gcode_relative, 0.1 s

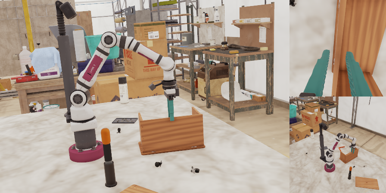R 394 -131 169, 0 0 -100, 14 99 0, 30. Camera -60 -1504 608, 23 95 -22, 96 -25 -8

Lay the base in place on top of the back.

G91 G1 X-3.2 Y-4.7 Z9.1
